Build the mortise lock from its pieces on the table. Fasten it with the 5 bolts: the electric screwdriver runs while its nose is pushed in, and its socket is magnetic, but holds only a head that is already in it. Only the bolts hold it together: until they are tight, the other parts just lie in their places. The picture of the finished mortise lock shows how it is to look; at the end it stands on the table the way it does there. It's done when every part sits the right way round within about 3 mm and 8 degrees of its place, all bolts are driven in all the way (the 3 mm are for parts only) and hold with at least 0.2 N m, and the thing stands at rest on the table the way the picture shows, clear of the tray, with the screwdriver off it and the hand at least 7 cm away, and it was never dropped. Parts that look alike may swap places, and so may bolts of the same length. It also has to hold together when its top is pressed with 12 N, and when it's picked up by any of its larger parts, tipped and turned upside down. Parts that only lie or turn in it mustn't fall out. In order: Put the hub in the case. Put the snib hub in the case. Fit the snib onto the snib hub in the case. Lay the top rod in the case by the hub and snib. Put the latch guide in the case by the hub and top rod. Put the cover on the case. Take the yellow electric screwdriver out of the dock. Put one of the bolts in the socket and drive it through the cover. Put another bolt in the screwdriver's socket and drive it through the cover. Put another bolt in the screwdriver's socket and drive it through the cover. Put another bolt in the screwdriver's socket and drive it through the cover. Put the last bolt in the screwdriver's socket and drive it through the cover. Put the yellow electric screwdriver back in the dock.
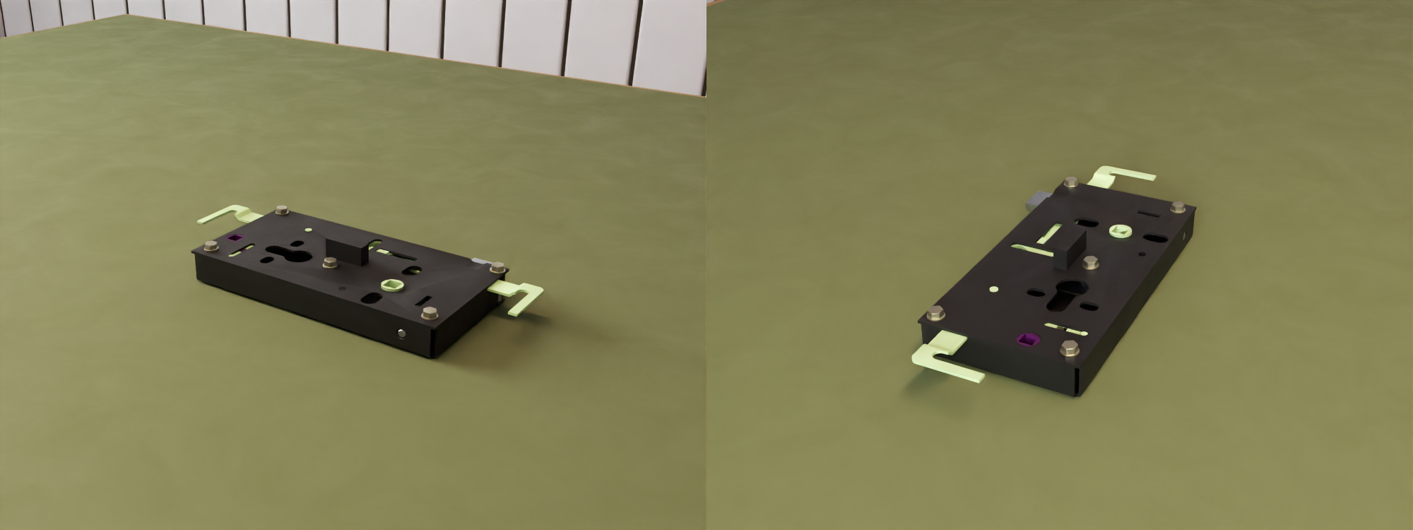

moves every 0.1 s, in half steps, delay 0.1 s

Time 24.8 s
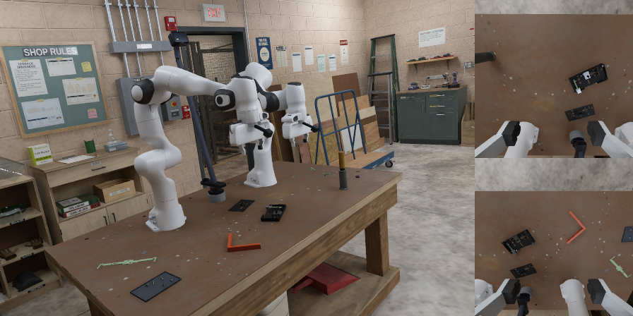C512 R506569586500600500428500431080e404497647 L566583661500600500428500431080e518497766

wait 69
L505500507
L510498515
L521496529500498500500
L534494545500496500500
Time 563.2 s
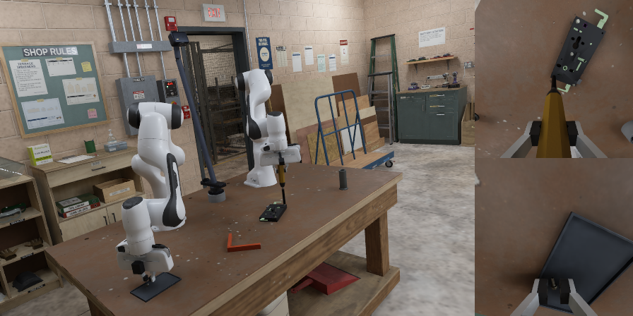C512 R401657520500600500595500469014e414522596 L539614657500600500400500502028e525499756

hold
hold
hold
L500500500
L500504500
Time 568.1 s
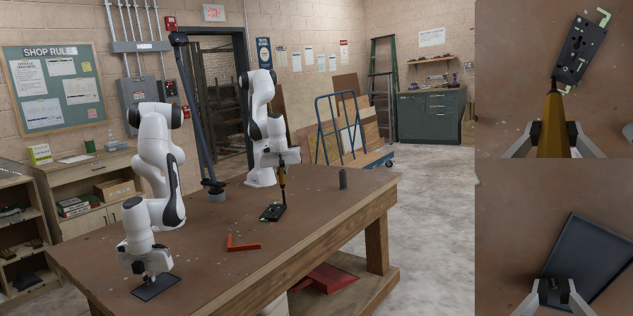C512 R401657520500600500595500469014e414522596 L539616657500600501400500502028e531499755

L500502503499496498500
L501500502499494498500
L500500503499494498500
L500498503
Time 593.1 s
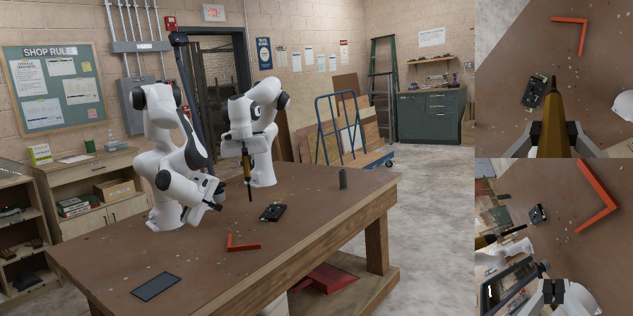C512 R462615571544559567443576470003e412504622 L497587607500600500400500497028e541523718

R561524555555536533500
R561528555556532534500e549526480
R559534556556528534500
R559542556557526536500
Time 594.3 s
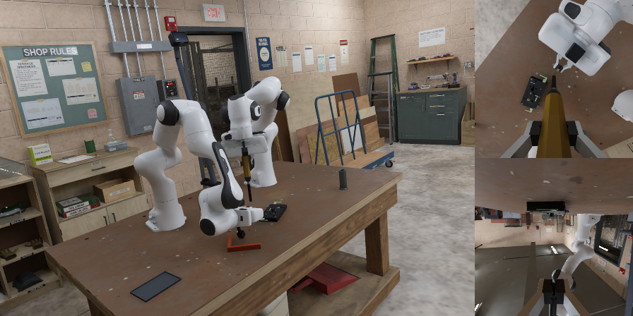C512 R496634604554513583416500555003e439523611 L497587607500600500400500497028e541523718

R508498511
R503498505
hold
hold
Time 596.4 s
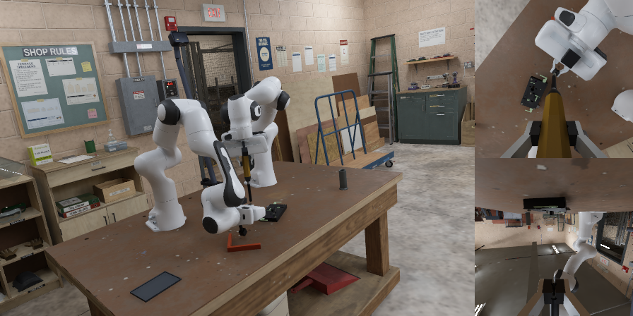C512 R497633607554512583416499555003e439522612 L497587607500600500400500497028e541523718

R502494503
R501492502
R500492500
R500494500
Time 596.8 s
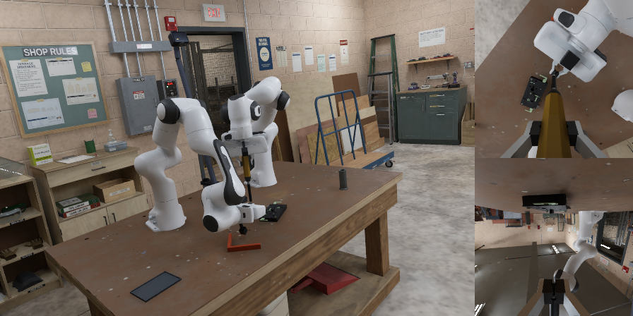C512 R498632608554512583416500555003e438521613 L497587607500600500400500497028e541523718

R500492500
R500492500
R500490500
R500490500
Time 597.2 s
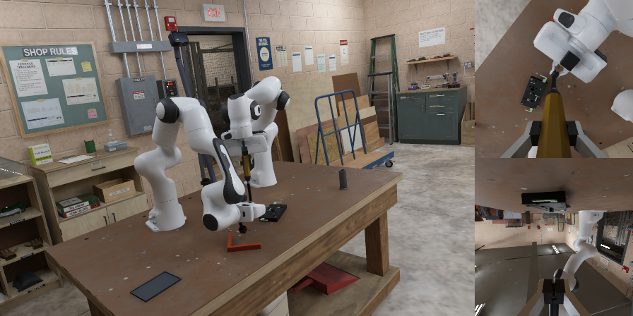C512 R498631608554513583416499555003e438520614 L497586607500600500400500497028e541522718

R500490500
hold
R500496500500500500508 L500508500
L500506500
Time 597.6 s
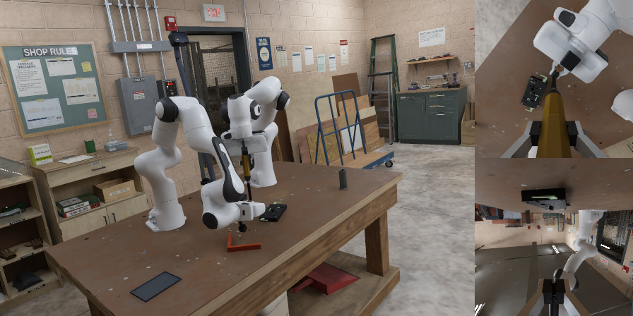C512 R498630608554513583416500555004e437519614 L497586607501600500400501497028e541522718

hold
hold
hold
hold
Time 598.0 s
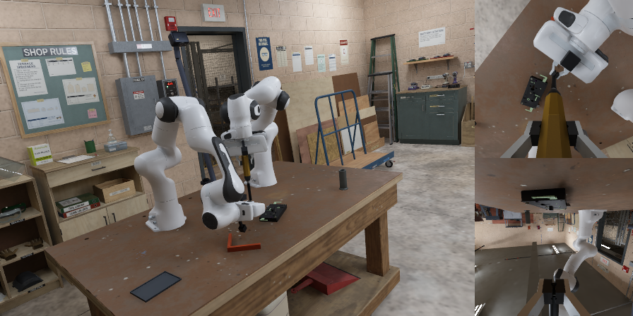C512 R498630608554513583416499555004e437519614 L497586607501600500400501497028e541522718

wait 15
R500498500500500500514
R500498500500500500510
hold
hold
hold
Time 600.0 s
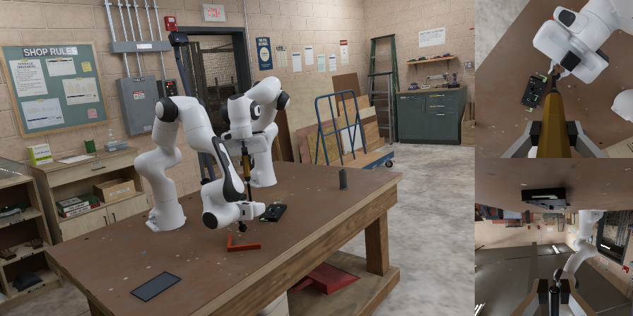C512 R498629608554513583416500555014e437519614 L497587607501600500400501497028e541523718

hold
R500502500
R500504500
hold
R499504498
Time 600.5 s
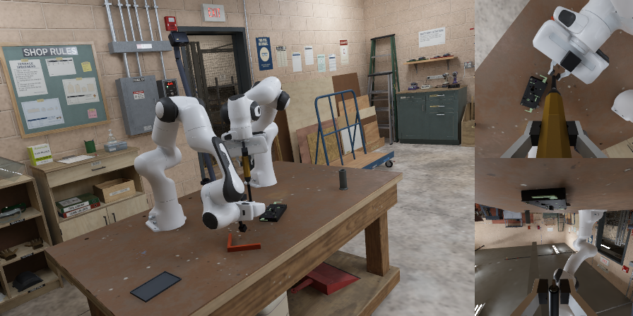C512 R498630608554513583416499555014e437520614 L497587607500600500400500497028e541523718

hold
hold
R499500498
R495502493
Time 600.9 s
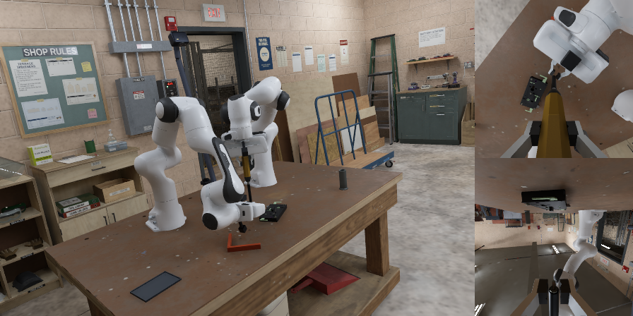C512 R498630608554513583416499555014e437520614 L497587607500600500400500497028e541523718

R492502486
R488502479e504506495
R484498470495500503500 L501498502
R483492458489500508500 L505502507
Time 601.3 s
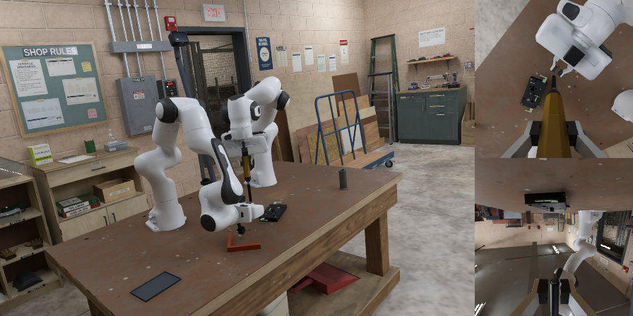C512 R495630603554514583416499555014e437520613 L497587607500600500400500497028e541523718

R484484443478500513500 L507508517
R486478432468498520500 L513518530
R488472423458500527500 L519528545
R487472416451500532500 L527540559
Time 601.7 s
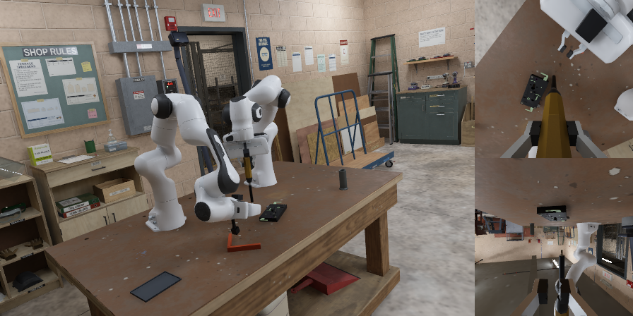C512 R492627591551534579416499555014e433516616 L499590612500600500400500497028e543520721

R490474416450500533500 L527550566
R494480426455500529500 L526554562
R496486442464500522500 L522552548
R495494462476500514500 L514546534e512496511
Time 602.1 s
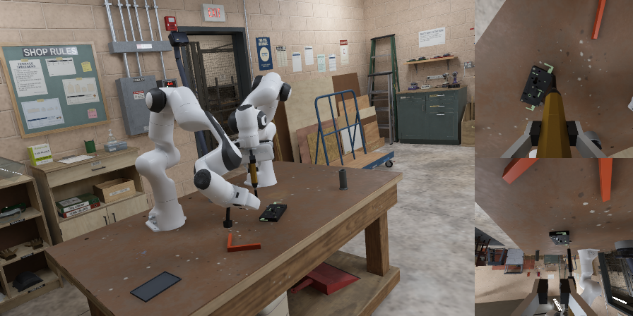C512 R490622573539570560417499555014e427508624 L505602626500600500400500497028e546512732

R498496480486500508500 L508538521
R501498492 L504528509
L501520502
R500502500498500501500 L500514500
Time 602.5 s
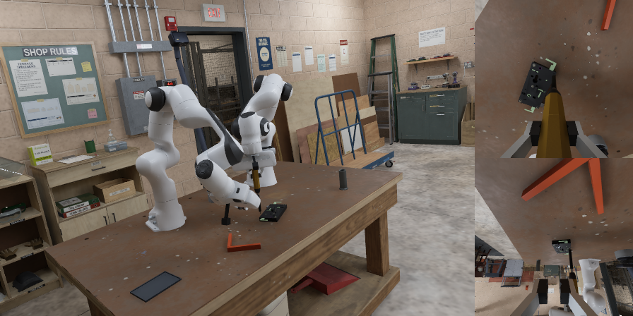C512 R490621570537575556417500555014e426508625 L506609628500600500400500497028e548513732

L500506500
hold
hold
hold
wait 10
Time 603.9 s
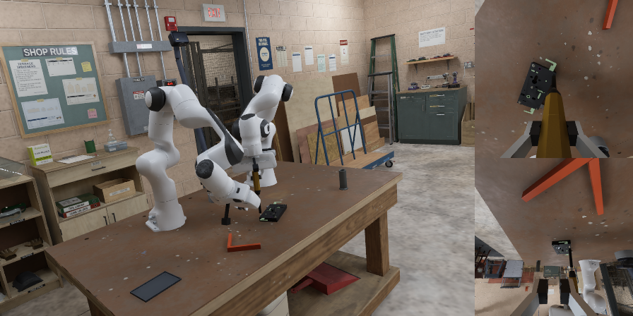C512 R490621570536575555417500555014e426508625 L506610628500600500400501497028e548514731

hold
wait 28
L500500500
L499506498
L500510497
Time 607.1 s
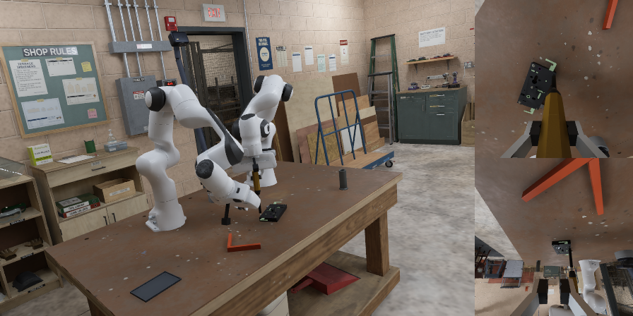C512 R490621570536575555417500555014e426508625 L506610628501600500400501497028e548514731

L500508497
L500504500
hold
L501500502
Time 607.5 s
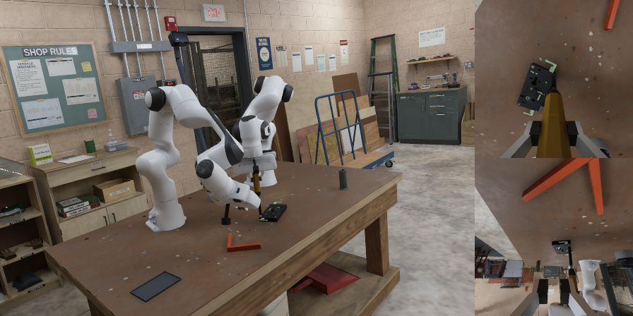C512 R490621570536575555417500555014e426508625 L506612628500600500400500497028e548515730

L501500502
L498500501
L497500500
L496498498502500499500
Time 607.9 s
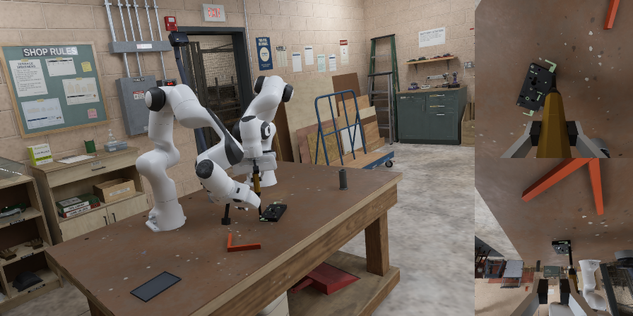C512 R490621570536575555417500555014e426508625 L506612628500600500400500497028e548515730

L500500497
hold
L503500500
L502498503
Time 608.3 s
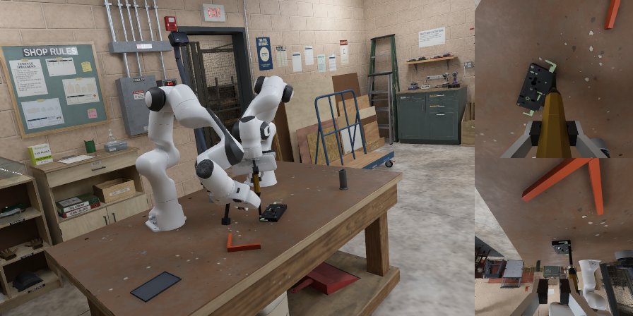C512 R490621570536575555417500555014e426508625 L506613628501600501400501497028e548515730

L501498504
L497500502
L496500498
hold
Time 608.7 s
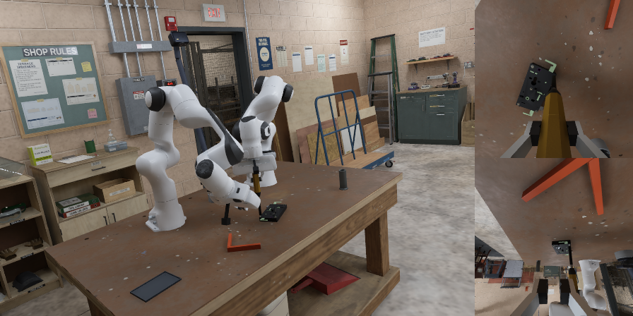C512 R490621570536575555417500555014e426508625 L506613628501600500400501497028e548515730

L503498498
L504500499
L504500502
L501500504
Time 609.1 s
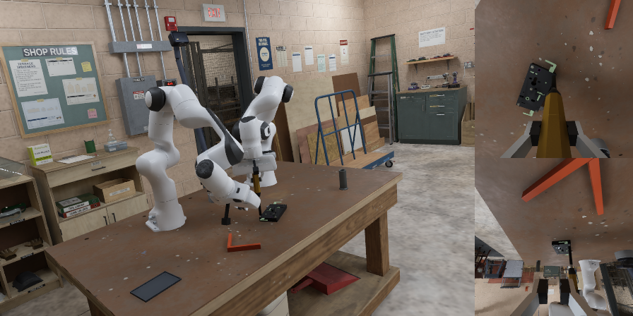C512 R490621570536575555417500555014e426508625 L506613628500600501400500497028e549515730

L497498502
L496500501
L498500497
L500502497
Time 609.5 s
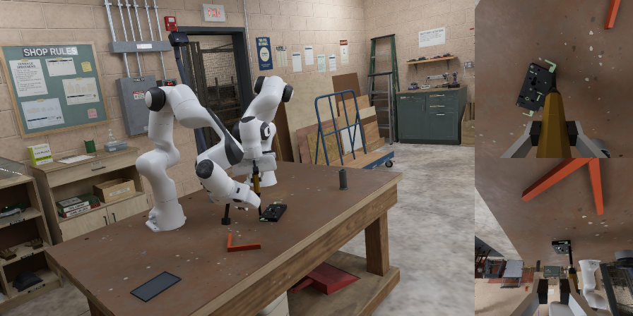C512 R490621570536575555417500555014e426508625 L506613628501600500400501497028e548515730

hold
L501500502
hold
hold
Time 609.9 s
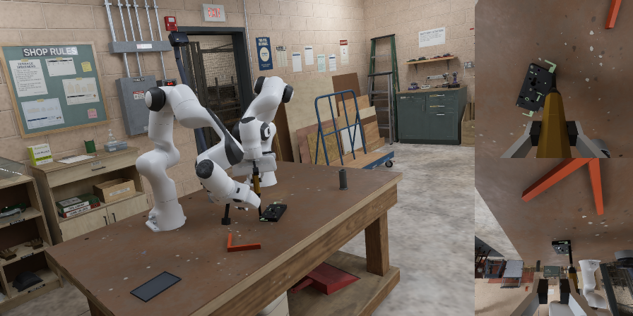C512 R490621570536575555417500555014e426508625 L506614628501600500400501497028e548515729

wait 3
L500500500
L500502500
L500506500
L501508502
L501510502
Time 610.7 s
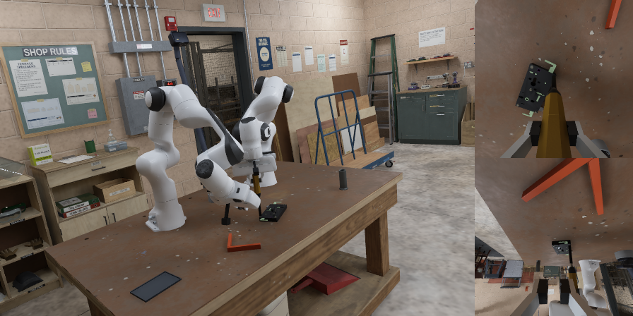C512 R490621570536575555417500555014e426508625 L506614628501600501400501497028e548515729

L501510502
L501512502
hold
L501510502
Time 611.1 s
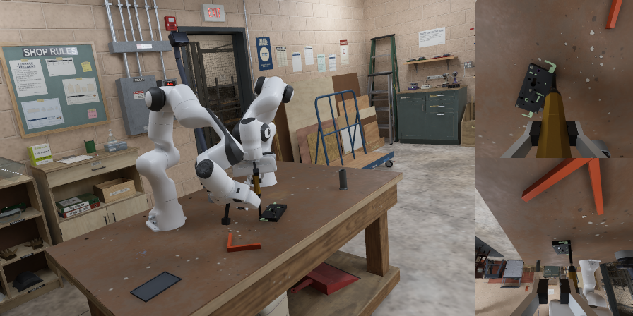C512 R490621570536575555417500555014e426508625 L506615628501600500400501497028e548516729

hold
hold
L501510502
hold
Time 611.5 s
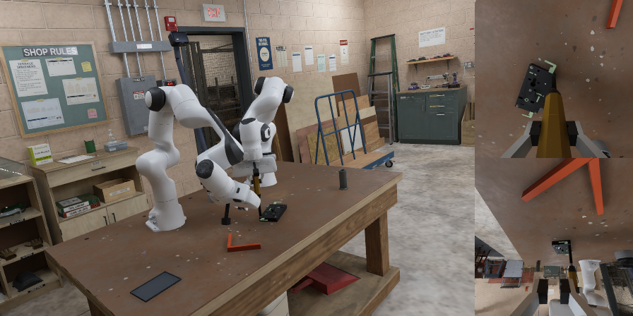C512 R490621570536575555417500555014e426508625 L506615628501600501400501497028e548516729

hold
hold
L501510502
hold
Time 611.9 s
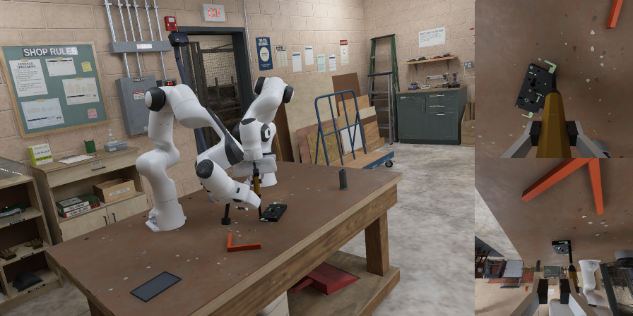C512 R490621570536575555417500555014e426508625 L506615628501600501400501497028e549516729

L501510502
L500510500
hold
L501510502
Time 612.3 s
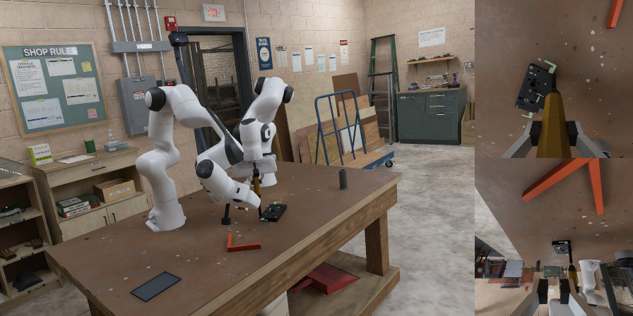C512 R490621570536575555417500555014e426508625 L506615628501600501400501497028e548516728

hold
hold
L501510502
hold
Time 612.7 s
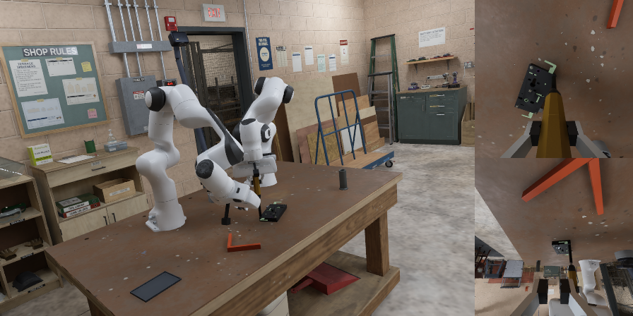C512 R490621570536575555417500555014e426508625 L506615628500600501400500497028e549516728

L501512502
hold
hold
hold
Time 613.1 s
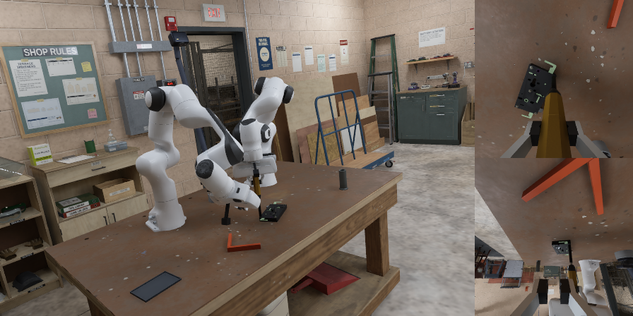C512 R490621570536575555417500555014e426508625 L506616628500600501400500497028e549516728

hold
hold
hold
hold
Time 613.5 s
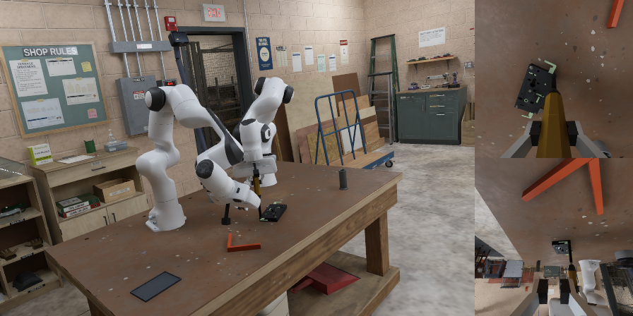C512 R490621570536575555417500555014e426508625 L506616628500600501400500497028e549516728

hold
hold
hold
hold
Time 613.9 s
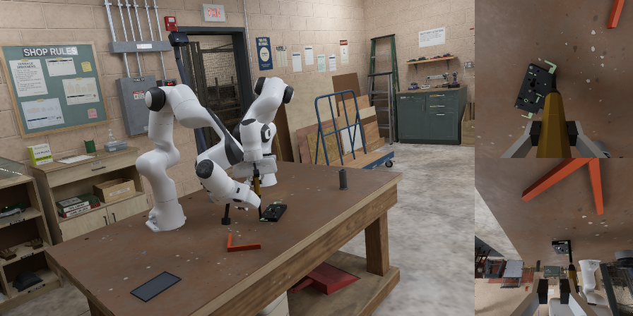C512 R490621570536575555417500555014e426508625 L506616628500600501400500497028e549516728

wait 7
L500506503499498498500
L500504503499496498500
L501502502500494500500
L501502502500494500500
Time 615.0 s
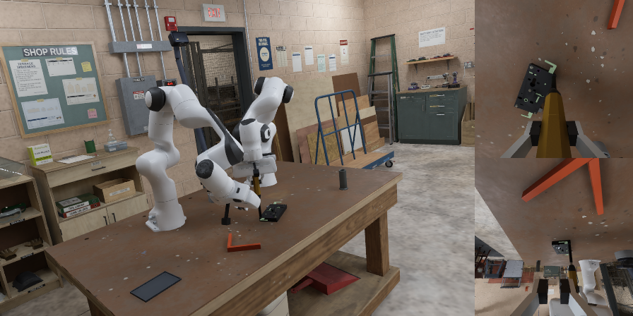C512 R490621570536575555417500555014e426508625 L506615628501600500400501495028e548516729

L500498500500494500500
L500494500
L500492500
L500490500
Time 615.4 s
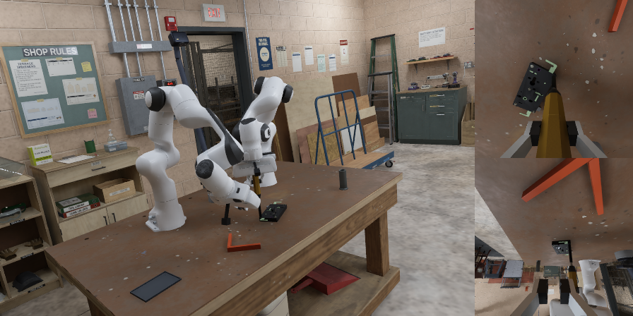C512 R490621570536575555417500555014e426508625 L506615628501600501400501491028e548515729

L500490500
hold
hold
hold
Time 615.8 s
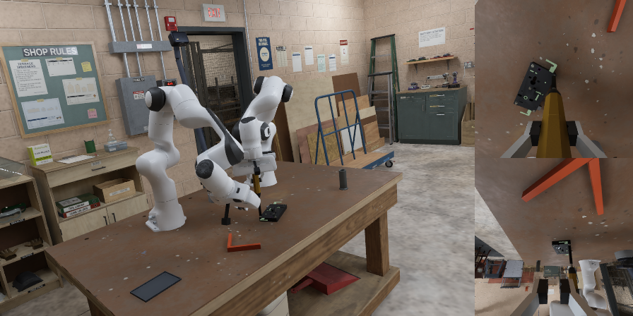C512 R490621570536575555417500555014e426508625 L506613628501600501400501491028e548515730

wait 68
L500496500
L500494500
L500488500
L500480500
L501472502
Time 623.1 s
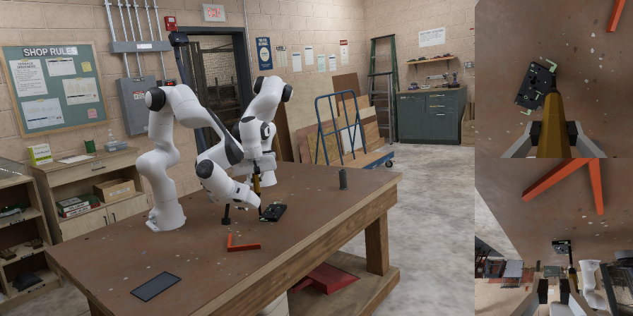C512 R490621570536575555417500555014e426508625 L506612628501600500400501492028e547514731

L506466501
L515464504e502488520
L532460507
L550460512
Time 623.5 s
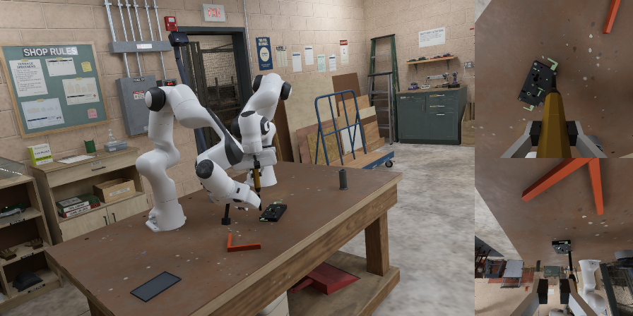C512 R490621570536575555417500555014e426508625 L508605629501600500400501492028e547511735

L566462514
L581464519
L592464523
L597464527
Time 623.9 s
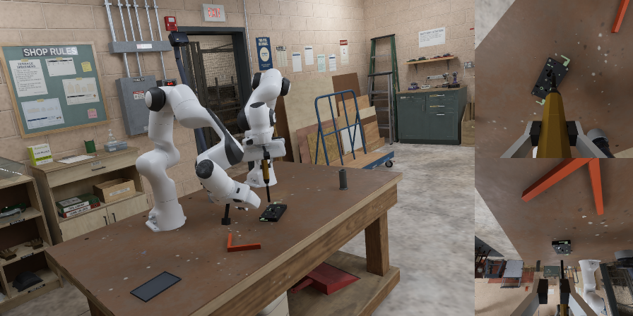C512 R490621570536575555417500555014e426508625 L523597632500600500400500492028e546505745

L600466530e488480545
L599470533
L596472535
L594472539
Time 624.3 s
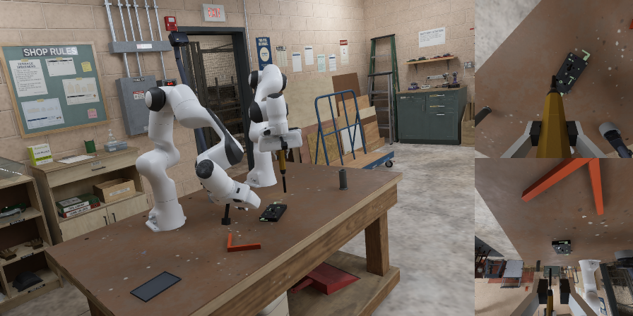C512 R490621570536575555417500555014e426508625 L542591638500600500400500492028e543502752

L594474544
L594474547e404490506
L591474549
L592472550
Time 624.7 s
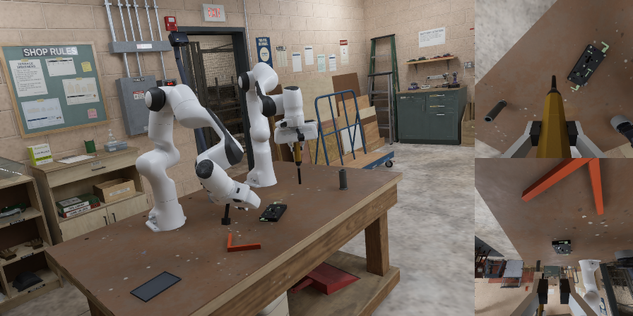C512 R489621570537575555417500555014e426508625 L561586647499600501400499492028e527499756

L590476554
L589480557
L584482561
L584484563
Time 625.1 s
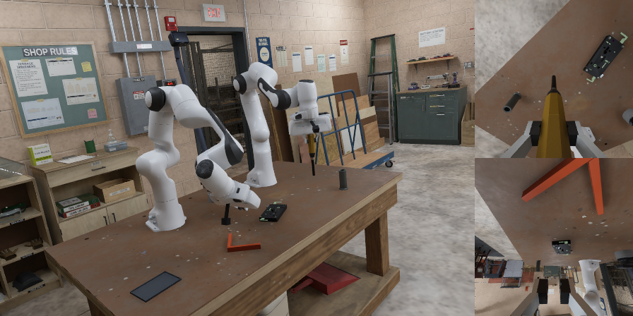C512 R490621570536575555417500555014e426508625 L583580660500600500400500492028e520498758

L582486565
L579490567e500500503
L577492571
L575494572
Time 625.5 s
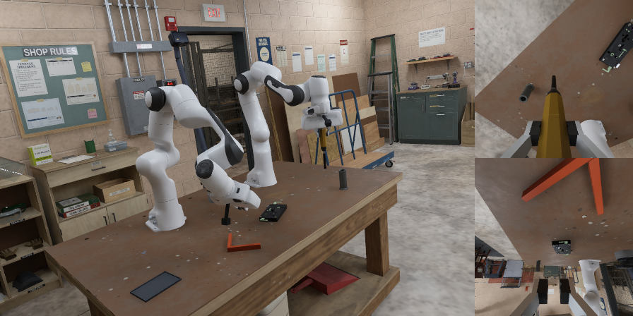C512 R490621570536575555417500555014e426508625 L598578672500600500400500492028e520498759

L574496575
L571496577
L568498579
L559502573
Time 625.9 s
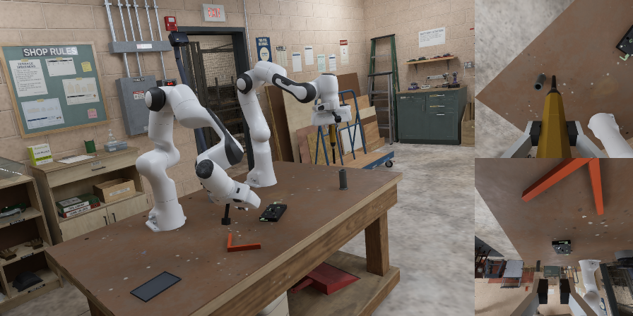C512 R490621570536575555417500555014e426508625 L614577688500600500400500492028e522498760

L548510562
L536518548e512500499
L525528532
L514536517
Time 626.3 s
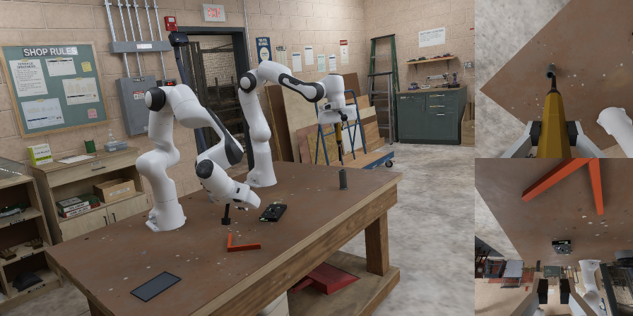C512 R490621570536575555417500555014e426508625 L625580703500600500400500492028e526498762

L506544508
L502552503
L499560498
L499562498
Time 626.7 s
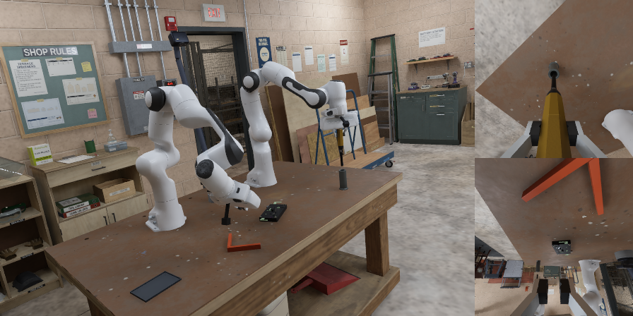C512 R490621570536575555417500555014e426508625 L627589704500600500400500491028e530498762

L500564500
L500564500
L500564500
L500558500
